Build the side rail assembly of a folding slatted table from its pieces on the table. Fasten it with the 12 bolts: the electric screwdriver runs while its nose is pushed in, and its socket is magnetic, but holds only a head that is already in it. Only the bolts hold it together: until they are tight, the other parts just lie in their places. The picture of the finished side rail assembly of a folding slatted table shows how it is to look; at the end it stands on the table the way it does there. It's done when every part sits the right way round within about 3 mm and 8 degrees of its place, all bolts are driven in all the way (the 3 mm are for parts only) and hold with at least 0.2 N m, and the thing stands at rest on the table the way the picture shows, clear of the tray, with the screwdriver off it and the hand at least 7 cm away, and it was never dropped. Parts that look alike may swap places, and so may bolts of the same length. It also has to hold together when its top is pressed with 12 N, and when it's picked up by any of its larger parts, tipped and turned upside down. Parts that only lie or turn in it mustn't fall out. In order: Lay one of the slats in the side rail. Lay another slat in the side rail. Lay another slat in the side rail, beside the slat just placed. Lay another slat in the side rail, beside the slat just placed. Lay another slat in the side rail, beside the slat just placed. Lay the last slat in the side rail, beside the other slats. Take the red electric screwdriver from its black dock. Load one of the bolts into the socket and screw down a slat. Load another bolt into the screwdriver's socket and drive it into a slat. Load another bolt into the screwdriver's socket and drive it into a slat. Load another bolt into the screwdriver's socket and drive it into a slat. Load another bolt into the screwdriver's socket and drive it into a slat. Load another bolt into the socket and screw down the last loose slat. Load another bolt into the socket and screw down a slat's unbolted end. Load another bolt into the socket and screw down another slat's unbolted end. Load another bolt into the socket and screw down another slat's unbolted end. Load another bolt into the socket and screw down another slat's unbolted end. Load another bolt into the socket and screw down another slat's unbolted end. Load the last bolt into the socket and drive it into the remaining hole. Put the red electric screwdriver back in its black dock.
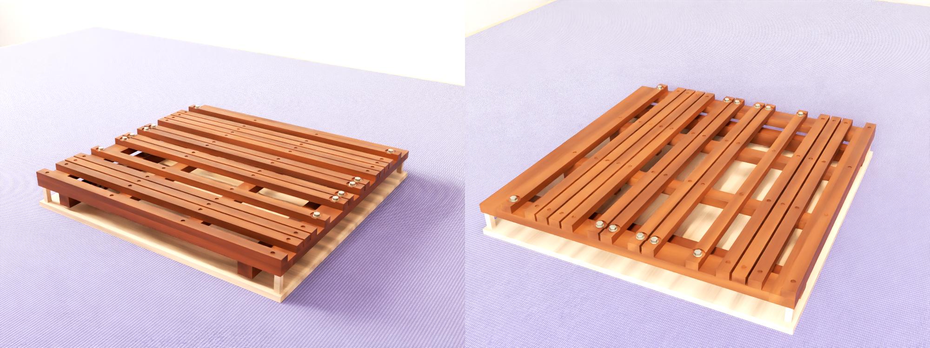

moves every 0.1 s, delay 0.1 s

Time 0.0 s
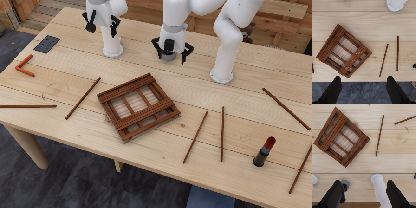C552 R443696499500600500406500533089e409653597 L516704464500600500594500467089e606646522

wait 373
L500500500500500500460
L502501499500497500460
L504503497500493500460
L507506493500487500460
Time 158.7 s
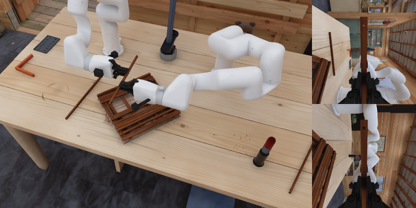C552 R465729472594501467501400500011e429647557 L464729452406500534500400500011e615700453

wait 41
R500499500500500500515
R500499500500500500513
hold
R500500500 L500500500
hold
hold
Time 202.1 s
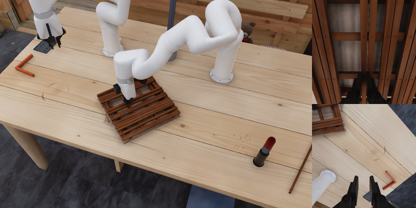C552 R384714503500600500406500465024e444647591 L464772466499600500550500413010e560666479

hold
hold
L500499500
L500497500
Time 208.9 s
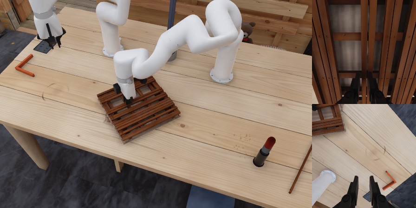C552 R384714503500600500406500465024e444647591 L464771466499600500550500413017e560665479

L502482498500499500500
L508479496500496500500
L517481494500492500509
L526477489500487500500
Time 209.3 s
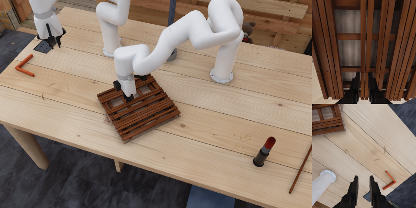C552 R384714503500600500406500465024e444647591 L466765465499600500552500415017e563662481

L534472485501483500500
L540471485501481500500
L543471484501480499500
L545471484501479499500
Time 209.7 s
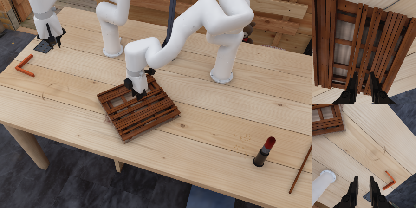C552 R384714503500600500406500465024e444647591 L480754459499600500570501429026e574653491

L546471483501478499500
L545472483501478500500
L545474482501478500500
L546477482501478499500
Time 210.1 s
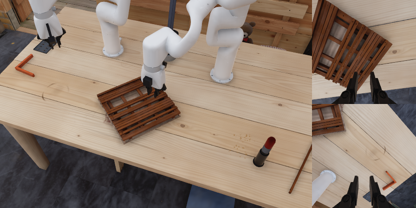C552 R384714503500600500406500465024e444647591 L499742452499600499589501454026e580646513

L546478483501478499500
L544480484501479499500
L544483484501479499500
L545486483500478500500
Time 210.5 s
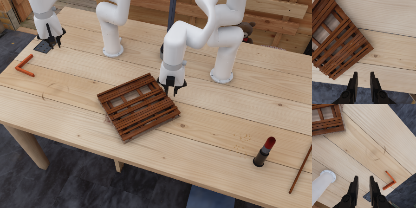C552 R384714503500600500406500465024e444647591 L518732445499600500599501485026e581646528

L544488483500478500500
L544489482501479499500
L544490481501479499500
L544491481500479499500
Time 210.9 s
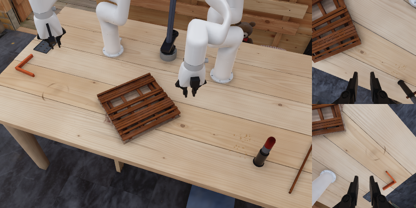C552 R384714503500600500406500465024e444647591 L537727438499600500598501517026e580646534

L544493482500479500500e496500499
L545495482500478500500
L544497482500479500500
L545498482500479499500
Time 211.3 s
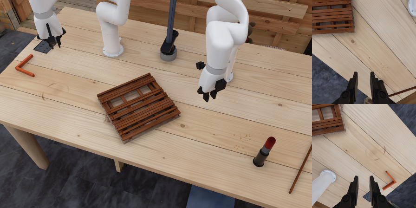C552 R384714503500600500406500465024e444647591 L556724430499600500588501548026e580647533

L546500482501478499500
L543501482500478500500
L541503483500479500500
L542505483500479499500
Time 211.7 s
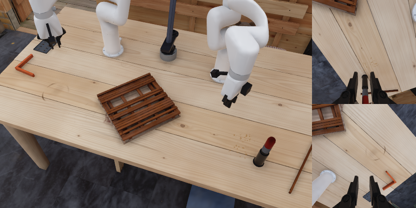C552 R384714503500600500406500465024e444647591 L573723423499600501571500571026e581645528

L544507482500479499500
L545509482500479500500
L544511483500479500500
L544512483499479499500
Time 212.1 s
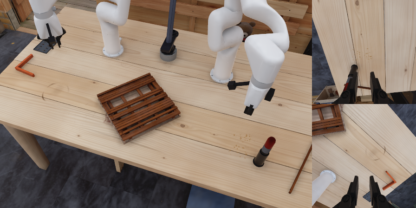C552 R384714503500600500406500465024e444647591 L594726415499600501541499591026e586645519

L545513483499479499500
L544515483500479500500
L545517482500478500500
L545519483500478499500
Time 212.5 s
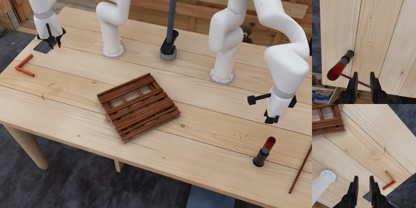C552 R384714503500600500406500465024e444647591 L614732407499600500511500599026e593645509

L546519483499479499500
L546522483499479500500e527511476
L545525483500478500500
L544527482500479500500
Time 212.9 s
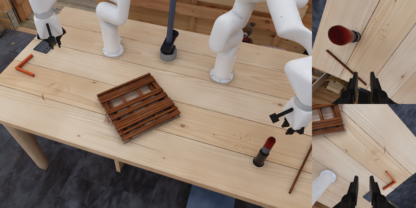C552 R384714503500600500406500465024e444647591 L633741400500600500478500598026e603649498

L543528480499479499500
L544530482499479499500
L540529482499480500500
L542531483500480500500
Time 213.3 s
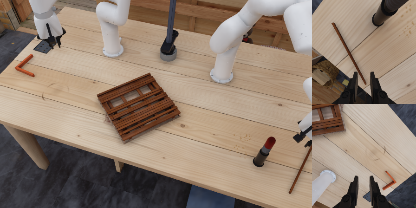C552 R384714503500600500406500465024e444647591 L652753392500600500449500586026e614657486

L542533485500481499500
L535529485499483499500
L527523488499487499500
L517514492499491499500
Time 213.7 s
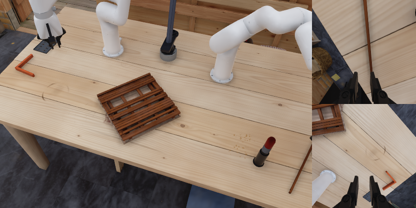C552 R384714503500600500406500465024e444647591 L669766386500600501427499568026e623670475

L508508496
L503502498499499500500
L501500500500499500500
hold
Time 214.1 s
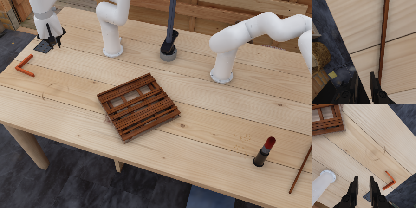C552 R384714503500600500406500465024e444647591 L674770384500600500421500562026e626674472

hold
hold
L500500500
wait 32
L499500499
L496501498
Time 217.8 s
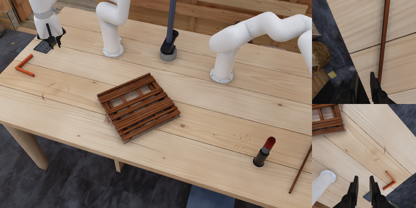C552 R384714503500600500406500465024e444647591 L674770384500600500421500561026e626674472

L490503496
L482505494
L476507492
L473508491
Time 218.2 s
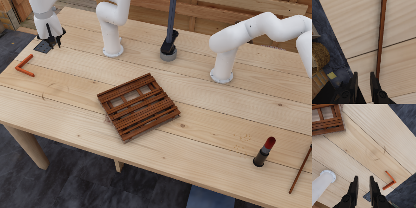C552 R384714503500600500406500465024e444647591 L669772382500600500421500561026e624674471

L472509490
L470509489
L474509490
L480508493
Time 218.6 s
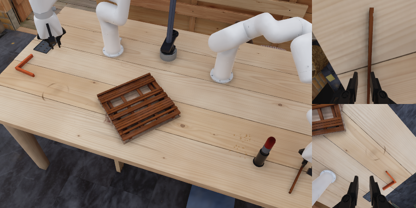C552 R384714503500600500406500465024e444647591 L657775377500600500421500561026e621674469

L487507496500501500496
L494510498
L499512500500500500500
L500510500
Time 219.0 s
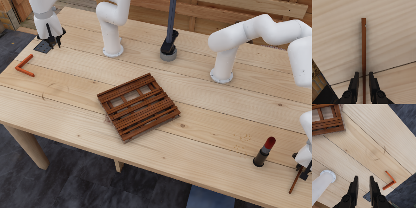C552 R384714503500600500406500465024e444647591 L652780376500600500421500562022e619675467

L500505499
hold
L500501500
L500500500500500500478
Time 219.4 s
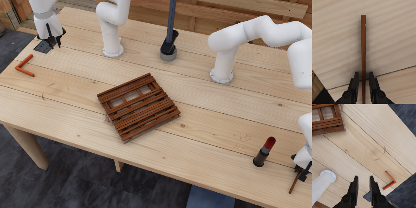C552 R384714503500600500406500465024e444647591 L652782375500600500421500562022e619676466

hold
hold
hold
hold
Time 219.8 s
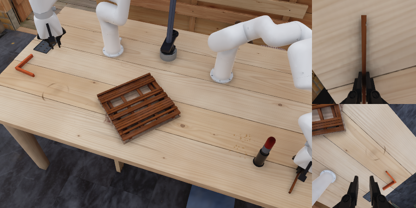C552 R384714503500600500406500465024e444647591 L652782376500600500421500562007e619676466

hold
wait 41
R500500500500500500505
R503500498499498500500 L500495500
R508499494499495499500 L499487500
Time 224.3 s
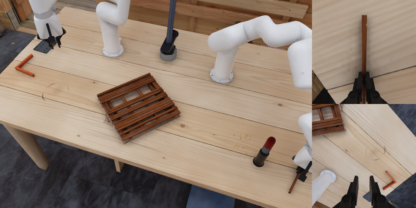C552 R384714503500600500406500465024e444647591 L652782376500600500421500562007e619676466

R517498488498489498500 L496477500
R527498481496482498496 L491473503501500501500
R536498477495477498500 L484467507503501502500
R541499475494474497500 L478460512504501503500
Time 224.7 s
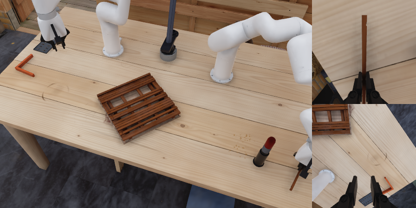C552 R391713498502600497413500450029e443647592 L650773376500600500421500561007e617672469

R541499477493474497500 L473455513504501504500
R539500481493476498500 L472454513504501504500
R539499483493476498500 L471456513505501504500
R539499485493475499500e492502508 L469456513505501504500
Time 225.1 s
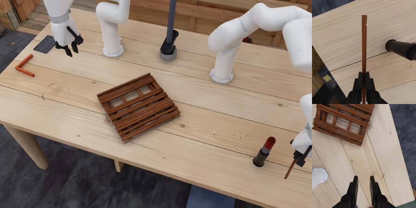C552 R408713488508599490438497422026e442647594 L640755381495600505422493562007e612663476

R539499488492476499500 L468457513505501504500
R541499490492476499500 L468458514505501504500
R542499492491475500500 L468459515505501504500
R543499494490474501500 L466459515505501504500
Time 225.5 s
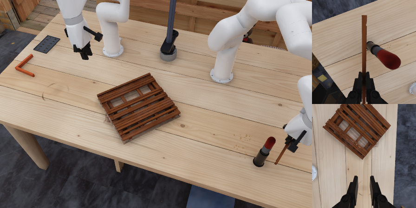C552 R426713483514598483470488405026e439648597 L626737387490599511423486563007e607657482

R544499497490474501500 L464458515505501504500
R545499499489474501500 L465460517506501505500
R547499502488473502500 L465461518506501505500
R550500505487472503500 L463461518505501505500
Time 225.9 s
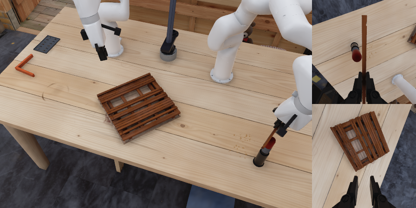C552 R445712481520595476509473404026e437650603 L612719394485597518425477562007e603654487

R549499507487473503500 L461464518505502505500
R546500509488476503500 L463467517506502505500
R539500508490480503500 L461469517506501505500
R528499507493486502500 L462470518506501505500
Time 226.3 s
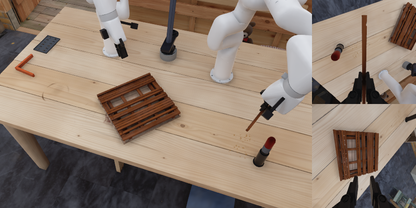C552 R466712484527591468547459422026e432652608 L596704401479595525428468562007e599652490

R515498504496492501500 L463473518505501505500
R507498501 L463476517505501505500
R501500500499499500500 L462479516505502505500
R500500500 L463481516506501505500
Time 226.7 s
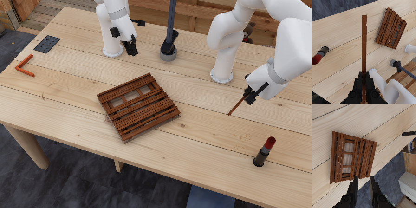C552 R474712486529589466558455432026e430653610 L579692409473591531432459560007e596651491

L463482517505501506500
L464484517505501506500
L462486518505501505500
L463487518505501505500
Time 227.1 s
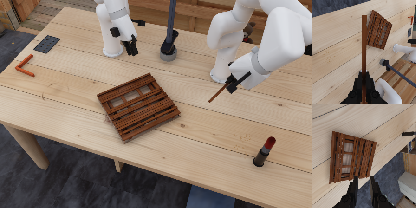C552 R474711486529589465559454433026e430653610 L563684416467586538436450558007e594650492

L463488519505501505500
L464492518505501505500
L463496518505501505500
L463498517504501505500
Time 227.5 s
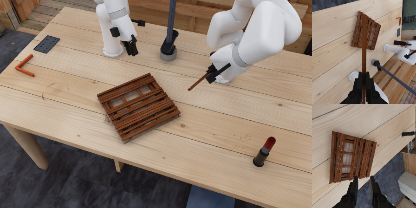C552 R474712486529589465558454433026e430653610 L547679424462581545441441555007e592649494

L461501518504501505500
L462503518505500505500
L462505519505500505500
L462506517504501506500
